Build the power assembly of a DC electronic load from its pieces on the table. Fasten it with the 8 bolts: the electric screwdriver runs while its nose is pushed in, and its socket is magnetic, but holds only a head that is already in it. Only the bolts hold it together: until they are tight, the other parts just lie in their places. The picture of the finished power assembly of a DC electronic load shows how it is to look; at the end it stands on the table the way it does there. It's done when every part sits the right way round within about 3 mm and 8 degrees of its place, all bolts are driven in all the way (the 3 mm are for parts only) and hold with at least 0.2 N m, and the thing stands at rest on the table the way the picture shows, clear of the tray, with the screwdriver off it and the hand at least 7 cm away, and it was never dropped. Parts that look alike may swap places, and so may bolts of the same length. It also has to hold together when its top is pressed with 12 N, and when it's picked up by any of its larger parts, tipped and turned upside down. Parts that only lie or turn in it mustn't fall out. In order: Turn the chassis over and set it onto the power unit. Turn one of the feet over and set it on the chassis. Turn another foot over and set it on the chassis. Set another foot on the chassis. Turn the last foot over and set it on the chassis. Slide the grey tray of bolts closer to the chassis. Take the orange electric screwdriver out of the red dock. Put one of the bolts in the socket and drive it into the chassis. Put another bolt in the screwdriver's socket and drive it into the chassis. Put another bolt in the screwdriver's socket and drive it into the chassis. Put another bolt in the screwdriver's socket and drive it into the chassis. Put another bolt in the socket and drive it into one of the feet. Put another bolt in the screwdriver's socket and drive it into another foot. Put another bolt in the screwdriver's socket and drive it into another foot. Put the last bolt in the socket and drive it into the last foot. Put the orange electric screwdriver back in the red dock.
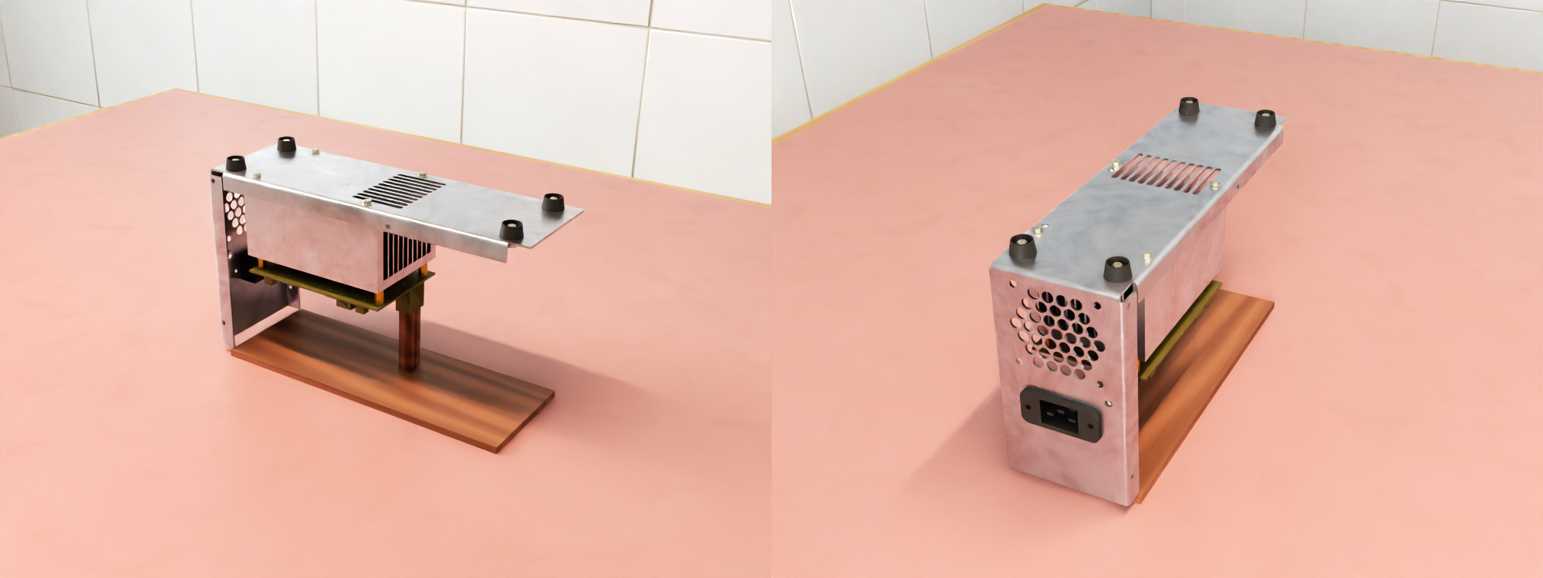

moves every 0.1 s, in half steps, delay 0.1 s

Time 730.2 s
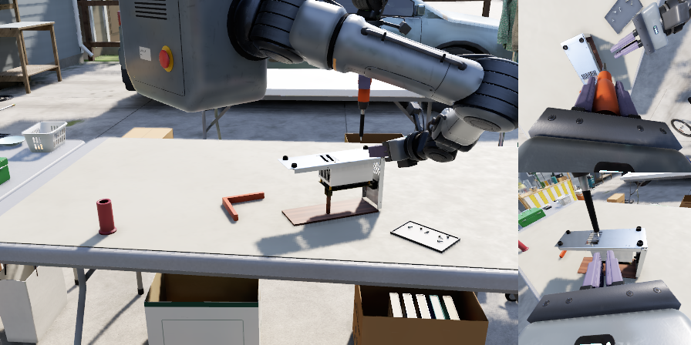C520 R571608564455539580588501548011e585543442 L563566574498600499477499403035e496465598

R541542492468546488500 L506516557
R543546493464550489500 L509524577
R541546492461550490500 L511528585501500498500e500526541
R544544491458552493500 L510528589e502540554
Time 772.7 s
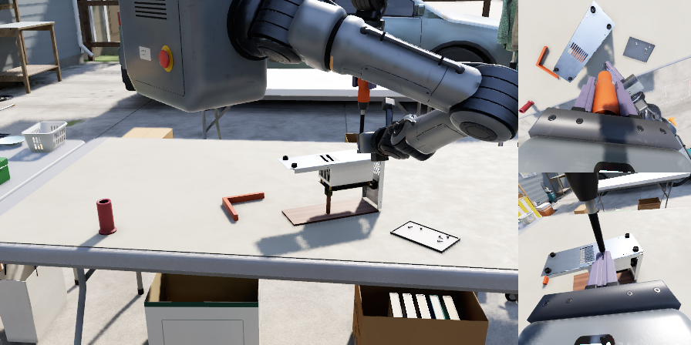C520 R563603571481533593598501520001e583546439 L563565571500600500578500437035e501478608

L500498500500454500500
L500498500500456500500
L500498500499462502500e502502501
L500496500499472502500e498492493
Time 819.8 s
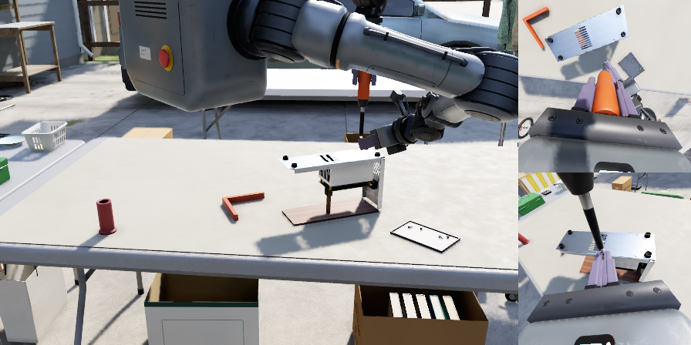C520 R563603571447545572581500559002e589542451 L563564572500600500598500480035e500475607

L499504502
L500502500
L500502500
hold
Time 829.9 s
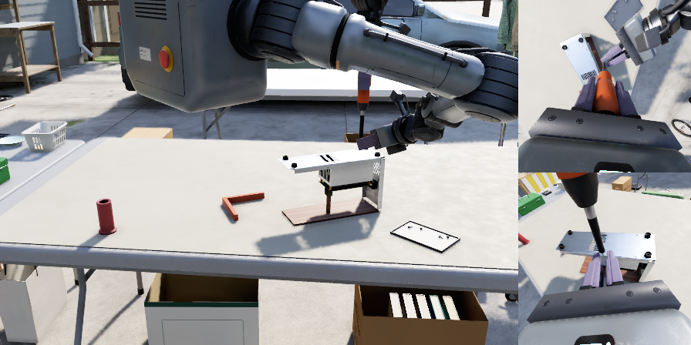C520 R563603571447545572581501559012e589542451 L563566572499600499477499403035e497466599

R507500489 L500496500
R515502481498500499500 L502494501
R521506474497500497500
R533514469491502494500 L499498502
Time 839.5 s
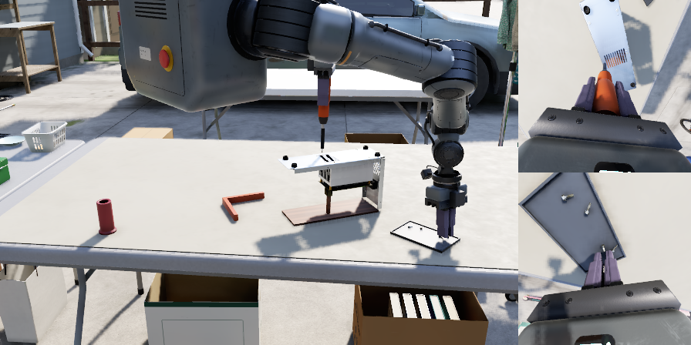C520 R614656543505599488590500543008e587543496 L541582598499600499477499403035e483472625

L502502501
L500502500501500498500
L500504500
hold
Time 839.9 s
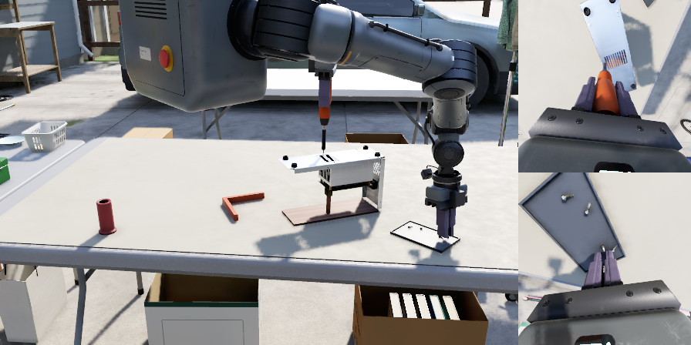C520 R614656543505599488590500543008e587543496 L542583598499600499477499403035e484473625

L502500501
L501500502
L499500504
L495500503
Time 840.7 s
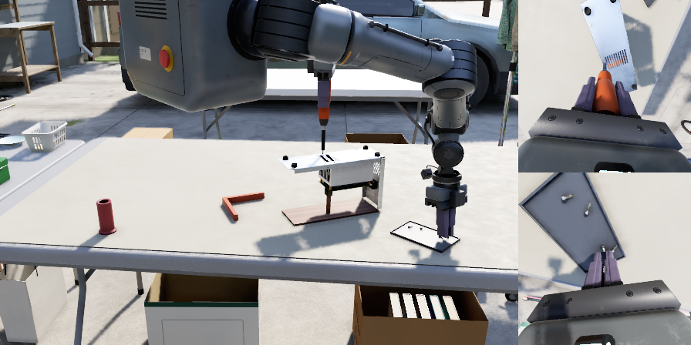C520 R614656543505599488590500543008e587543497 L541583598499600500477499403035e484473625

L502500499
L502498501
L501498502
hold
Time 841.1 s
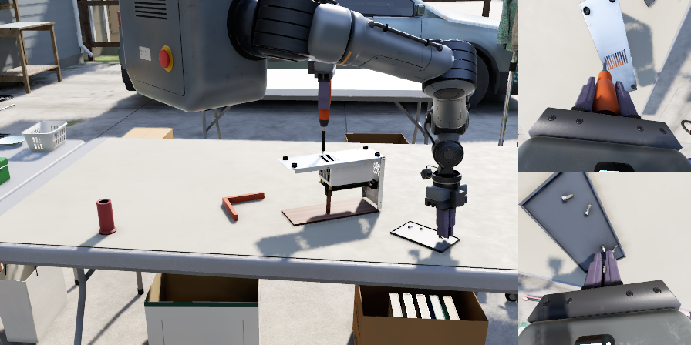C520 R614656543505599488590500543008e587543497 L541583598499600500477500403035e484473625

hold
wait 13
L500500500
L500502500
L500504500
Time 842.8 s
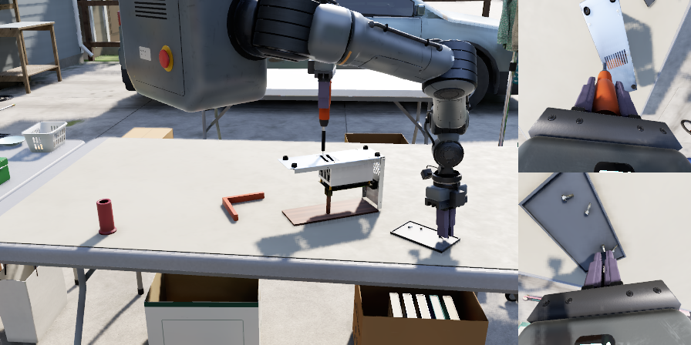C520 R614656543505599488590500543008e587543496 L541584598499600499477499403035e484473625

L500506500
L500508500
L500508500e504514507
L500510500
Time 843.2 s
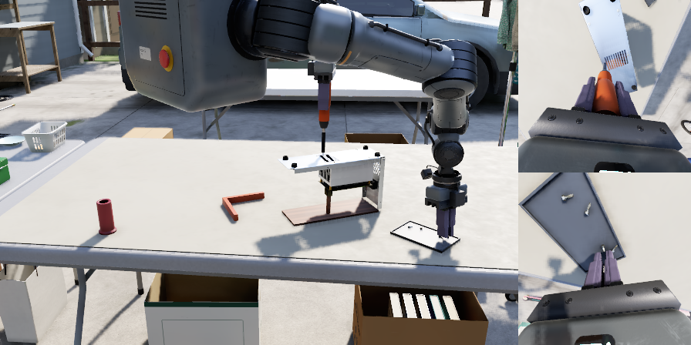C520 R614656543505599488590500543008e587543496 L541585598499600499477499403035e484474625

L500510500e503520513
L500510500
hold
hold
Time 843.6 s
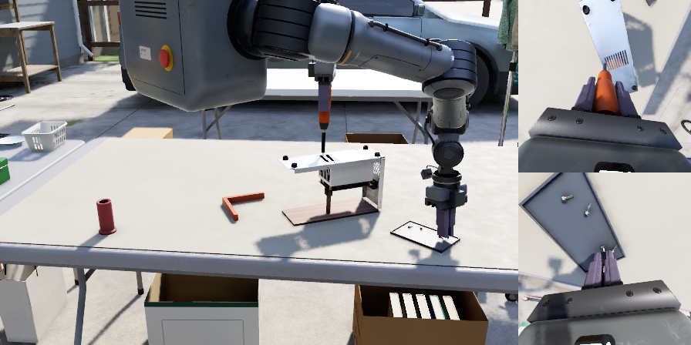C520 R614656543505599488590500543008e587543497 L542586598499600499477499403035e485477627

hold
L500508500
hold
hold
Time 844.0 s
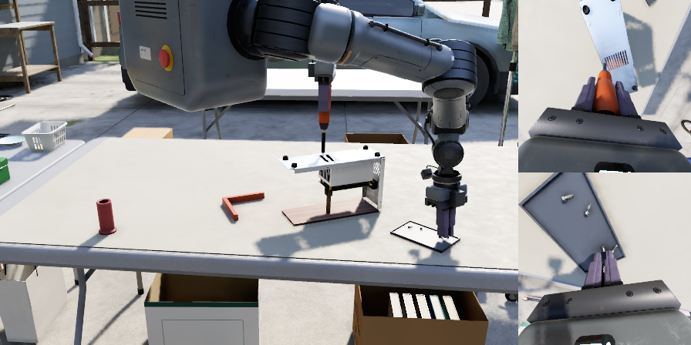C520 R614656543505599488590500543008e587543497 L542586598499600499477499403035e485477627

hold
hold
hold
L500508500
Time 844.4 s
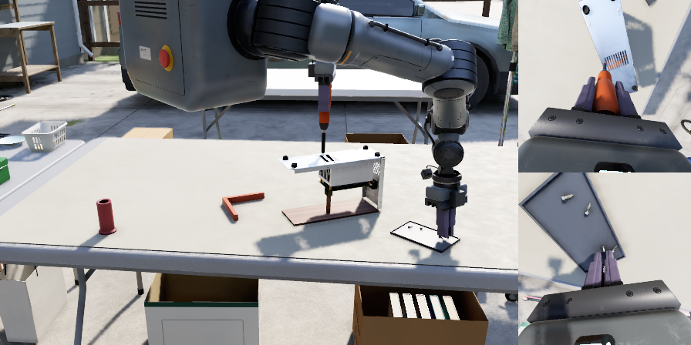C520 R614656543505599488590500543008e587543497 L542586598499600499477499403035e485477627

hold
hold
hold
hold
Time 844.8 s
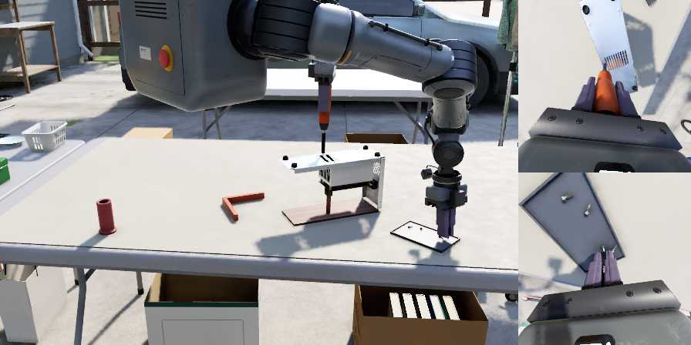C520 R614656543505599488590500543008e587543497 L542586598499600499477499403035e485477627

hold
hold
L500508500
hold
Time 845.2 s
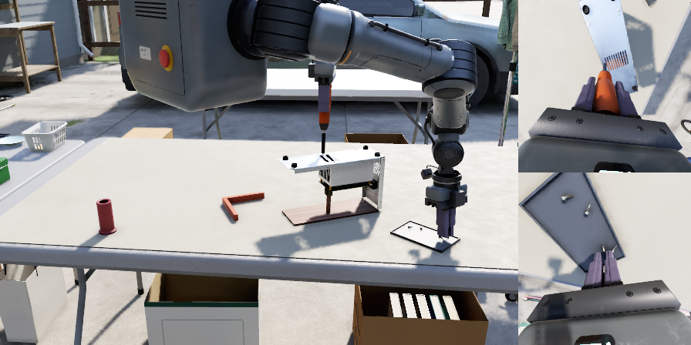C520 R614656543505599488590500543008e587543497 L542586598499600499477499403035e485477627

hold
hold
hold
L500508500
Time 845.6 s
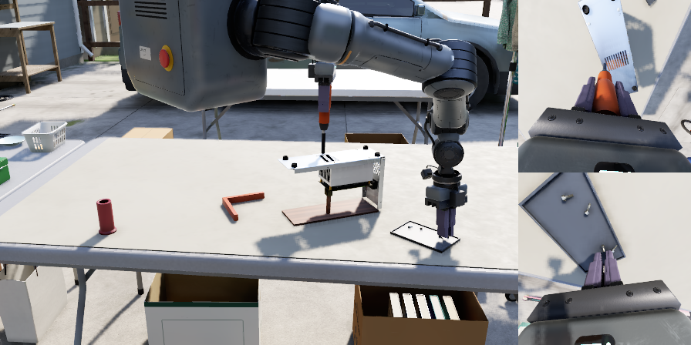C520 R614656543505599488590500543008e587543497 L542586598499600499477499403035e485477627

hold
hold
hold
hold
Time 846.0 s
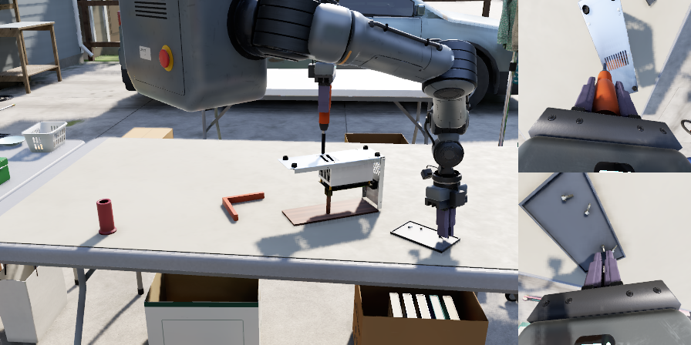C520 R614656543505599488590500543008e587543497 L542586598499600499477499403035e485477627

hold
L500508500
hold
hold
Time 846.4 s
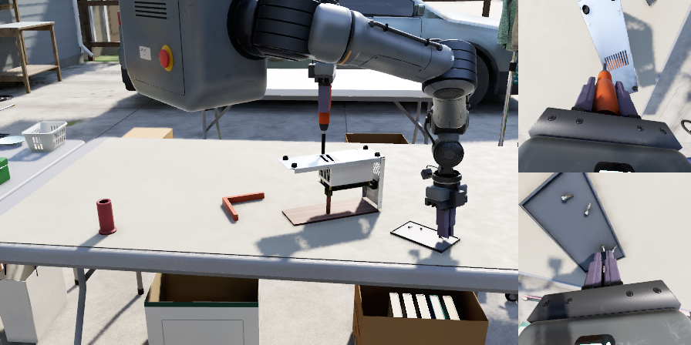C520 R614656543505599488590500543008e587543497 L542586598499600499477499403035e485478627

hold
hold
hold
hold
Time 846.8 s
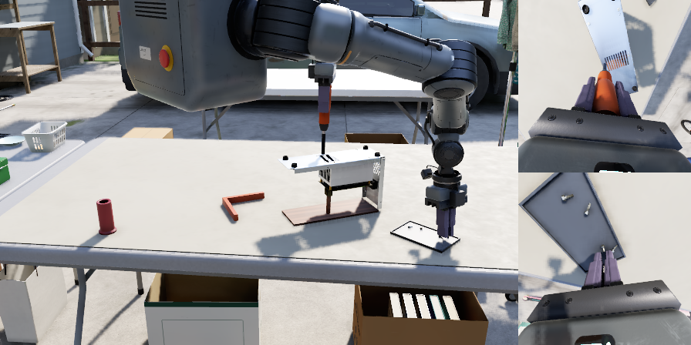C520 R614656543505599488590500543008e587543497 L542587598499600499478499403035e485478627

L501508498
hold
hold
hold
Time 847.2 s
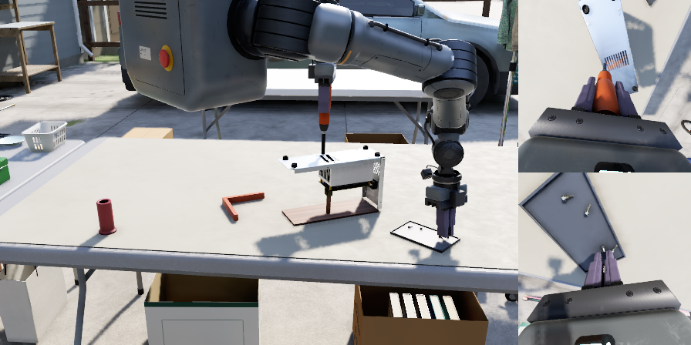C520 R614656543505599488590500543008e587543497 L542587598499600500477499403035e485478627

hold
hold
hold
hold
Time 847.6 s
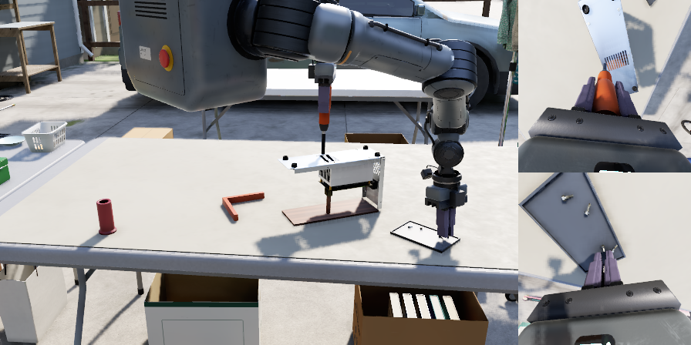C520 R614656543505599488590500543008e587543497 L542587598499600500477499403035e485478627

hold
hold
hold
hold
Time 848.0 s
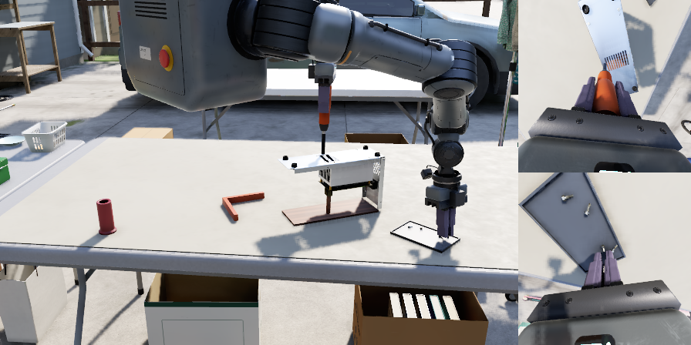C520 R614656543505599488590500543008e587543497 L542587598499600500477499403035e485478627

hold
hold
hold
hold
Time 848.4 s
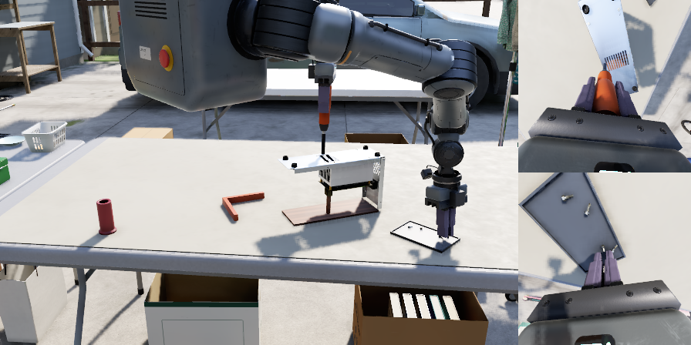C520 R614656543505599488590500543008e587543497 L542587598499600500477499403035e485478627

hold
hold
hold
hold
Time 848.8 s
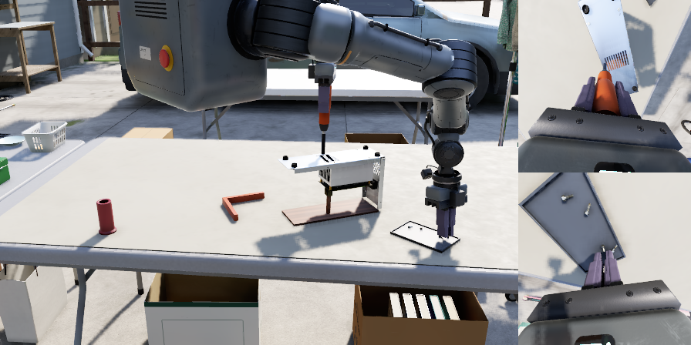C520 R614656543505599488590500543008e587543497 L542587598499600500477499403035e485478627

hold
hold
hold
hold
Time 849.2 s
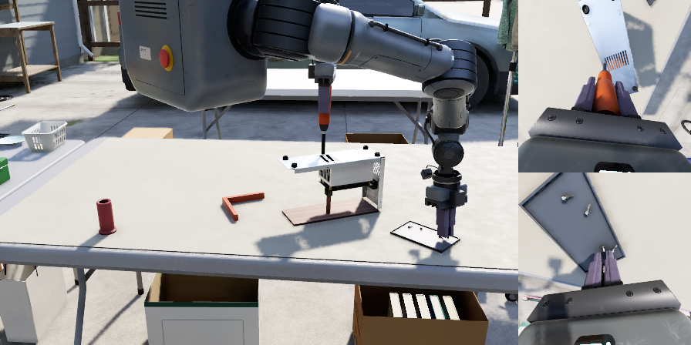C520 R614656543505599488590500543008e587543497 L542587598499600500477499403035e485478627

hold
hold
hold
hold
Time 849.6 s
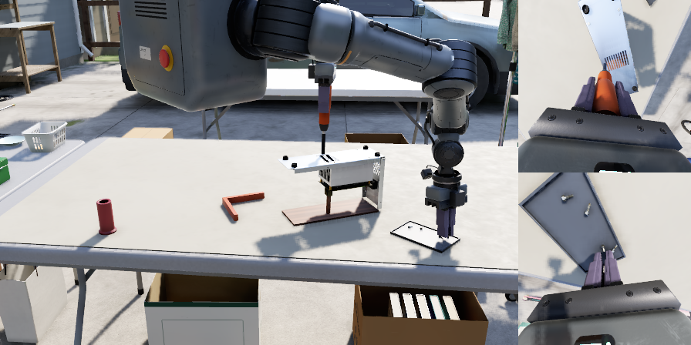C520 R614656543505599488590500543008e587543497 L542587598499600500477499403035e485478627

hold
hold
hold
hold
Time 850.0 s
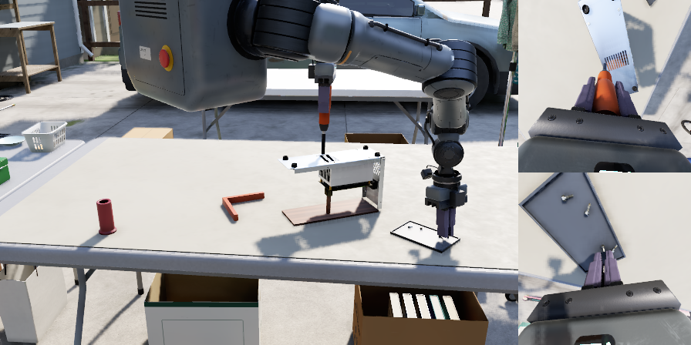C520 R614656543505599488590500543008e587543497 L542587598499600500477499403035e485478627

hold
hold
hold
hold
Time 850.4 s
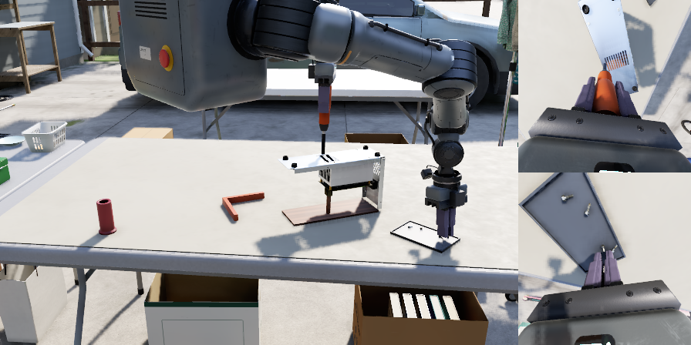C520 R614656543505599488590500543008e587543497 L542587598499600500477499403035e485478627

hold
hold
hold
hold
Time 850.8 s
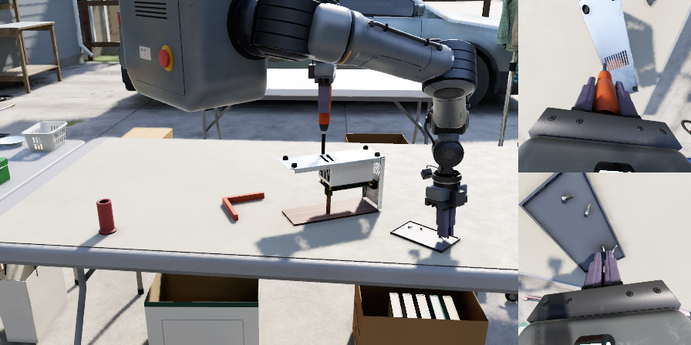C520 R614656543505599488590500543008e587543497 L542587598499600500477499403035e485478627

hold
hold
hold
hold
